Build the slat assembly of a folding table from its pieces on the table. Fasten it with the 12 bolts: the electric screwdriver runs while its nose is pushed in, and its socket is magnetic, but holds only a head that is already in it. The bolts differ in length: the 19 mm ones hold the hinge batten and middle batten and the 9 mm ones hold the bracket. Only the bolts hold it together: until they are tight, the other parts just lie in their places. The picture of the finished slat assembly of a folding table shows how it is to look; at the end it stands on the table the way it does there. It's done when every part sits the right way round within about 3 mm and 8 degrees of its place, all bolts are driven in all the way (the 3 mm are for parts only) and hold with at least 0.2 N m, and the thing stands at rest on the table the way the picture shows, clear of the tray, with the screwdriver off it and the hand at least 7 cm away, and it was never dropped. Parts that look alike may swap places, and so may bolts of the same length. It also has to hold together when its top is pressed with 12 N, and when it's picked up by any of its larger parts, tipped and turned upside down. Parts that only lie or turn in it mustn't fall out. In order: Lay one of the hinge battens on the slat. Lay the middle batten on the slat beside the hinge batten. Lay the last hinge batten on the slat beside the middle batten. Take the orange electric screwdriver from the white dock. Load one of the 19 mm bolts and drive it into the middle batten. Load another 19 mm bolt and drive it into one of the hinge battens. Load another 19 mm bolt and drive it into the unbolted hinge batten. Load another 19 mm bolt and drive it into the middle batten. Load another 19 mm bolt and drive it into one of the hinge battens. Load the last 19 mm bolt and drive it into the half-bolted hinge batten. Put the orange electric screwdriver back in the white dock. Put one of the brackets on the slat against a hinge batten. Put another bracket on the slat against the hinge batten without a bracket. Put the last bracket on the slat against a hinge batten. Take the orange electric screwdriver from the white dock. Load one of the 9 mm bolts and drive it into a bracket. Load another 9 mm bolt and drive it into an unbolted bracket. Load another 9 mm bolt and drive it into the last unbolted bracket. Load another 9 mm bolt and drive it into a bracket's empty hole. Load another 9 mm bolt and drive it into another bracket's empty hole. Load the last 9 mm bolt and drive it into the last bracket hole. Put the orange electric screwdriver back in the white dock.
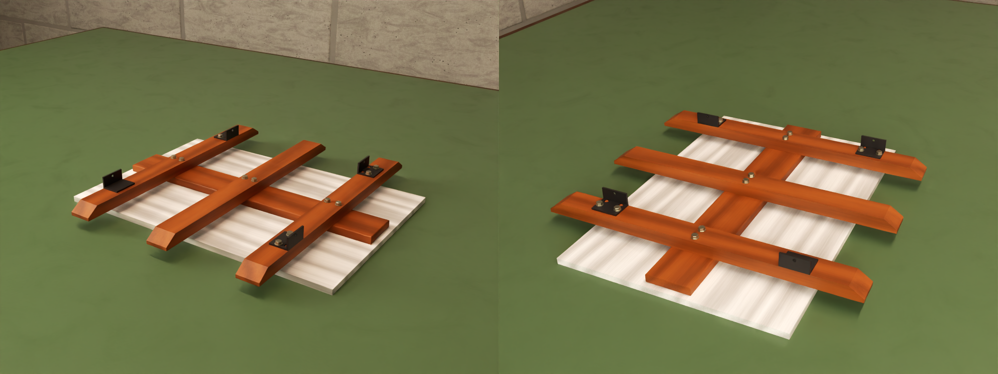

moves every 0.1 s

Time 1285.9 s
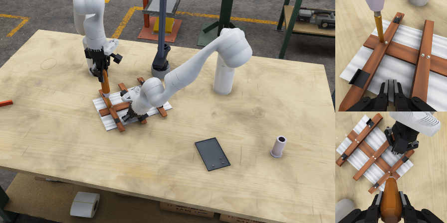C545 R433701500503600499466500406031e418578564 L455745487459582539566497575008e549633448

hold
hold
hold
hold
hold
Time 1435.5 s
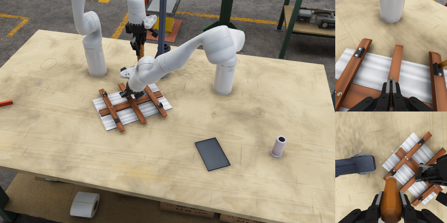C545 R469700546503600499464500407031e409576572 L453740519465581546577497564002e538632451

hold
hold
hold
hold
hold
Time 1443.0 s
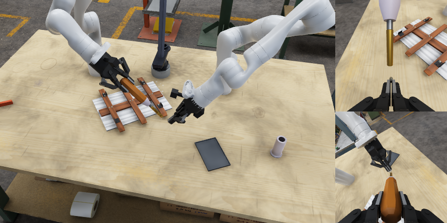C545 R463685466569570480445532423031e424583543 L503720456438578503515508598002e616616472

R511506500
R507502502
hold
R501499501500500499500
hold
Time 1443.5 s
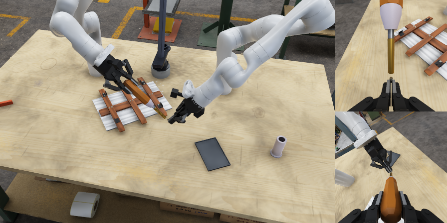C545 R466687467569570480445532423031e425583542 L503720457438578503515509598002e616616472

L500499500
hold
R500499500500500499500
L500501500
L500500500
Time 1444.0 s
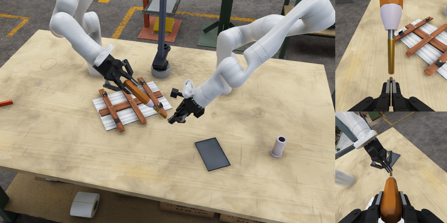C545 R466687467569569480445533423031e425583542 L503720456438578503515509598002e616616472

hold
hold
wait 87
R501499500
R502500500
R503501500
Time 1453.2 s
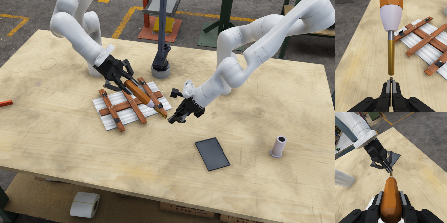C545 R466687466569569480445533423031e425583542 L503720457438578503515509598002e616616472

R503502499
R503502499
R503502499
R503501500
R504502500 L500500500500500500506
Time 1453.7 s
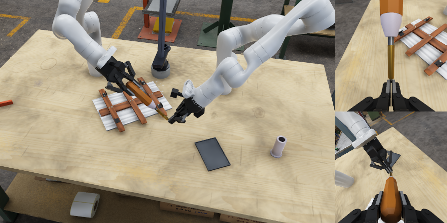C545 R468688466569569480445533423031e426584541 L503720457438578503515509598002e616616472

R504502500
R505503500
R505503501
R505503501
R505503501
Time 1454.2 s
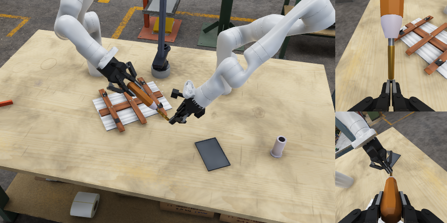C545 R469689466569569480445532423031e426584541 L504720456438579503515509599002e616615472

R504502501
R503502501
R501499500
R500499500
R500499501
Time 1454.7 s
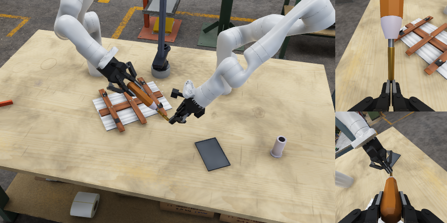C545 R469689466569570480445532423031e426584541 L504720456438578503515509598002e616615473

R500499501
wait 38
R501499500
R500499500
L498500500500500500514
R499499500 L499500500500500500503
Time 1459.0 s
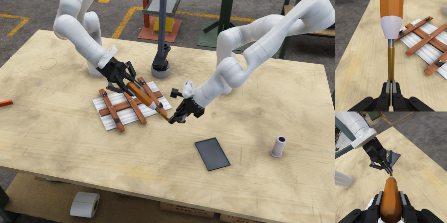C545 R468689466569570480445532423031e426584541 L503720457438578503515509598002e616615472

R499498500 L499500500
hold
R498498499 L501500500
L502498500
R499498500 L503495501
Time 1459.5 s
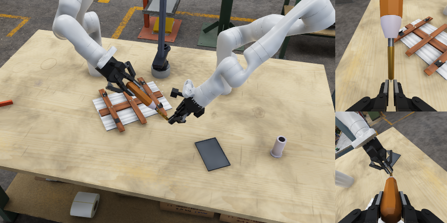C545 R468688466569569480446533423031e426584541 L503719457438578503515509598008e616615473

R498497501 L504490502500502500500
R497494502500500500500 L501487506501504500500
R495488505500499502500 L491489511502507500500
R497483510500498505500e499493522 L479494517503510499500
R503479516500496510500e503491532 L468501519503512499500
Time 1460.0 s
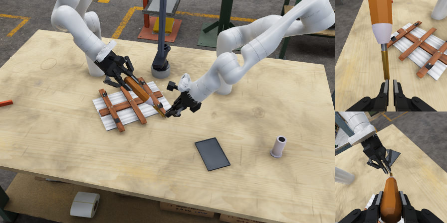C545 R466684469564575482444529422031e425582546 L499714462439579512527506596008e615616472

R510477521499494512500e503492536 L463506521503513499500
R518478524499493511500 L463510520502512499500
R522484526501494510500 L466512517502510500500
R527485527502492509500 L468512514502509500500
R530490532504491508500 L466514514502509501500
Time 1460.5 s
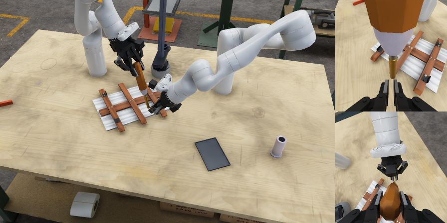C545 R472675480540591485445510417032e425579563 L481720472445578528546501589008e598623457

R533497535504491511500 L461514514502510501500
R531505534504491515500 L463518518503512500500
R526512530504491518500e538509499 L462523518503513501500
R527521530505490518500 L463526518503513502500
R520530523504492517500 L468527516503512502500
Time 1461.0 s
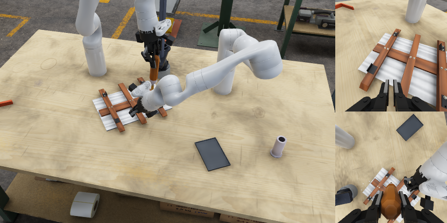C545 R488681497512599496458502409031e439582564 L461731481451575545565497576008e574640443

R513530515503494512500 L475525513503510501500
R508527509502496507500 L484519509502507501500
R503518503501499503500 L491512505501504501500
R501510501500500501500
R500504500
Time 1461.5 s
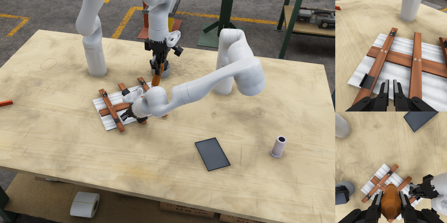C545 R492692500502600499462500408031e450587562 L455738485455573551572496569008e563652438

R500501500
hold
L500500500
hold
hold
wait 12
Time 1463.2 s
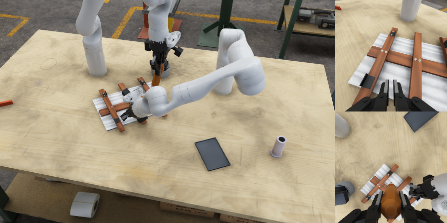C545 R492692500503600499462500408031e450587562 L455738485455573551572496569008e563652438

hold
hold
hold
hold
hold
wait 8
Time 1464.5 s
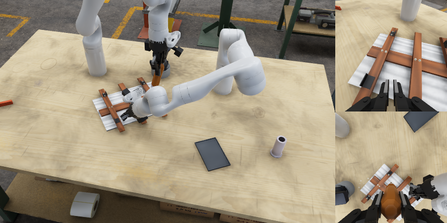C545 R492692500503600499462500408031e450587562 L455738485455573551572496569008e563652438

hold
hold
hold
hold
hold
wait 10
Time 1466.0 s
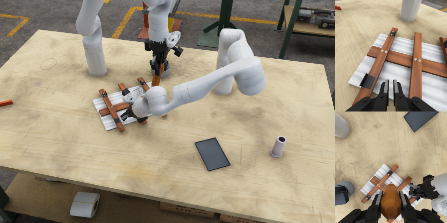C545 R492692500503600499462500408031e450587562 L455738485455573551572496569008e563652438

hold
hold
hold
hold
hold
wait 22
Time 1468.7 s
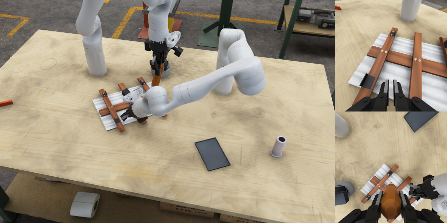C545 R492692500503600499462500408031e450587562 L455738485455573551572496569008e563652438

hold
hold
hold
hold
hold
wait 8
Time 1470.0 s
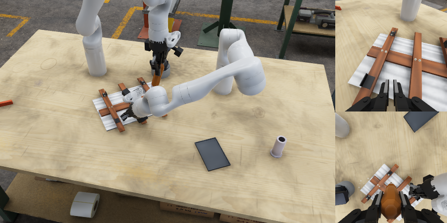C545 R492692500503600499462500408031e450587562 L455738485455573551572496569008e563652438

hold
hold
hold
hold
hold
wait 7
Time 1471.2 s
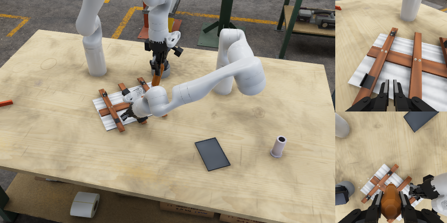C545 R492692500503600499462500408031e450587562 L455738485455573551572496569008e563652438

hold
hold
hold
hold
hold
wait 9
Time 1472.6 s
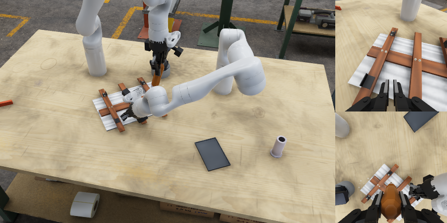C545 R492692500503600499462500408031e450587562 L455738485455573551572496569008e563652438

hold
hold
hold
hold
hold
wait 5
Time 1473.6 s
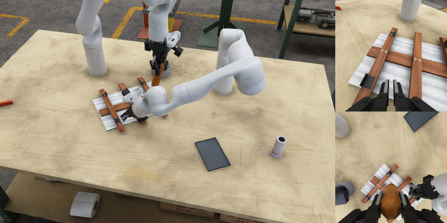C545 R492692500503600499462500408031e450587562 L455738485455573551572496569008e563652438

hold
hold
hold
hold
hold
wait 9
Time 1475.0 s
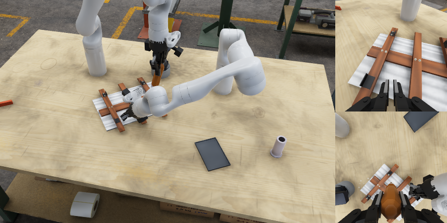C545 R492692500503600499462500408031e450587562 L455738485455573551572496569008e563652438

hold
hold
hold
hold
hold
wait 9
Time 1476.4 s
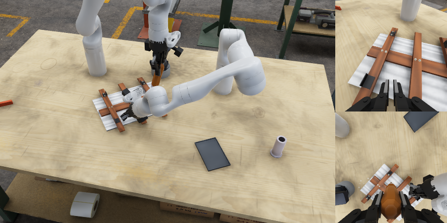C545 R492692500503600499462500408031e450587562 L455738485455573551572496569008e563652438

hold
hold
hold
hold
hold
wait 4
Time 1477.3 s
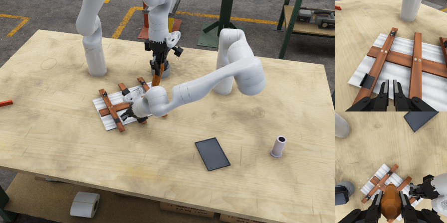C545 R492692500503600499462500408031e450587562 L455738485455573551572496569008e563652438

hold
hold
hold
hold
hold
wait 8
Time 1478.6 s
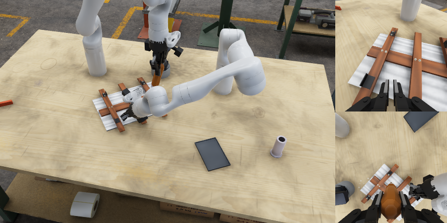C545 R492692500503600499462500408031e450587562 L455738485455573551572496569008e563652438

hold
hold
hold
hold
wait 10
R500498500500500499500
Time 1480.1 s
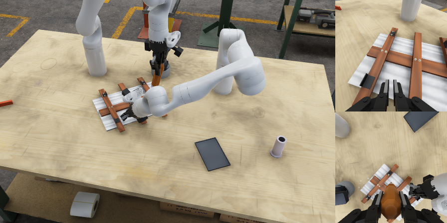C545 R492692500503600499462500408031e450587562 L455738485455573551572496569008e563652438

R500497500499500498500
R500496499498500496500
R501495500498500494500
R501495500497500491500
R500496500496500490500
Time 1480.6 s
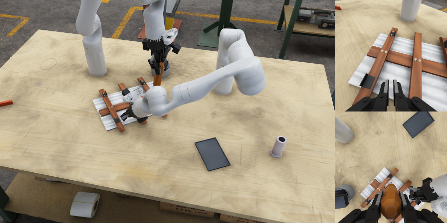C545 R492691500512599495462500408031e443583564 L455738485455573551572496569008e563652438

R500498500496500491500
R500499500497500492500
R500500500498500494500
R499500499499500496500
R500499500
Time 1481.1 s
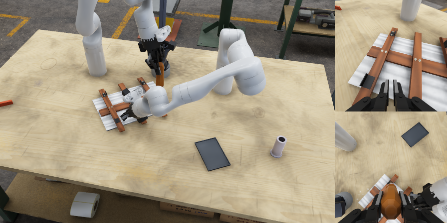C545 R492691500525596490462500408031e434580566 L455738485455573551572496569008e563652438

hold
hold
hold
hold
hold
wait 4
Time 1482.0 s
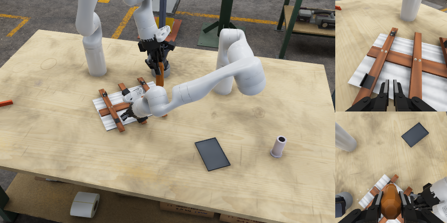C545 R492691500526596490462501408031e434580566 L455738485455573551572496569008e563652438

hold
hold
hold
hold
hold
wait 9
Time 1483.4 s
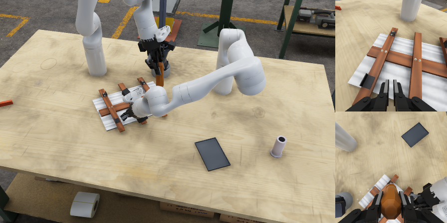C545 R492691500526596490462501408031e434580566 L455738485455573551572496569008e563652438

hold
hold
hold
hold
hold
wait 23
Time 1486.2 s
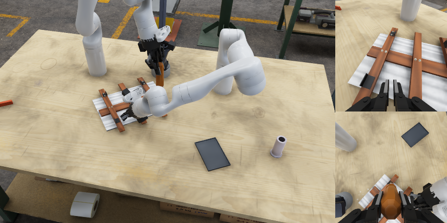C545 R492691500526596490462501408031e434580566 L455738485455573551572496569008e563652438

hold
hold
hold
hold
hold
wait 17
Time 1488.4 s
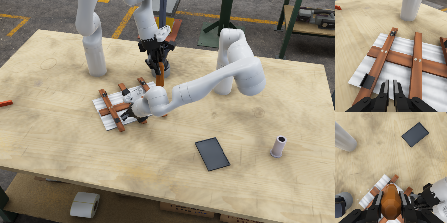C545 R492691500526596490462501408031e434580566 L455738485455573551572496569008e563652438

hold
hold
hold
hold
hold
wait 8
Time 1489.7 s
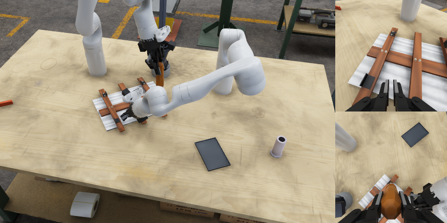C545 R492691500526596490462501408031e434580566 L455738485455573551572496569008e563652438

hold
hold
hold
hold
hold
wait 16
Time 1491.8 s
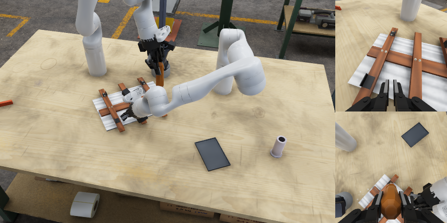C545 R492691500526596490462501408031e434580566 L455738485455573551572496569008e563652438

hold
hold
hold
hold
hold
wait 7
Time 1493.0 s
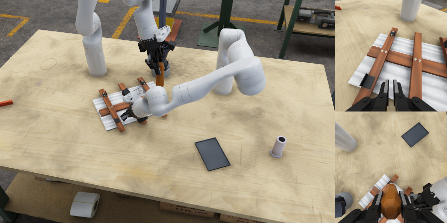C545 R492691500526596490462501408031e434580566 L455738485455573551572496569008e563652438

hold
hold
hold
hold
hold
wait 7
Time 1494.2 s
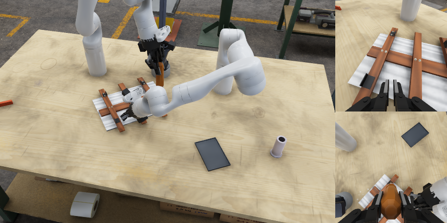C545 R492691500526596490462501408031e434580566 L455738485455573551572496569008e563652438

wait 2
R500500500
R500502500
R500504500
R500505499
R500506499
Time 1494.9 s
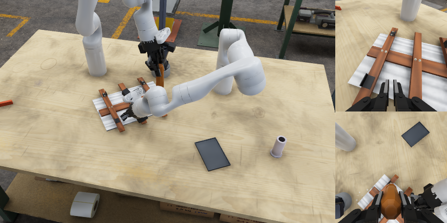C545 R492693499526596490462500408031e435581566 L455738485455573551572496569008e563652438

R500506499
R500505500
R500503500
R500502501
R500501500
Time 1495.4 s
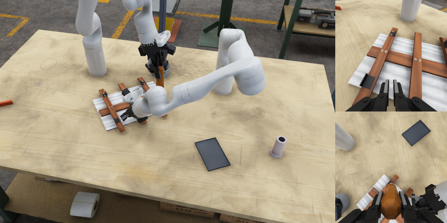C545 R492696500526596490462501408031e436581565 L455738485455573551572496569008e563652438

R500502500
hold
R500501500
hold
Re503501502
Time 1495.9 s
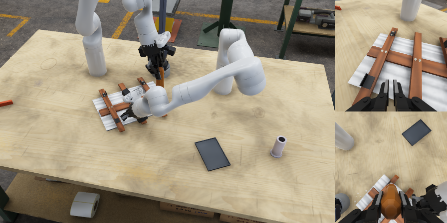C545 R492697500526596490462501408031e437581564 L455738485455573551572496569008e563652438

hold
R500499500
hold
hold
hold
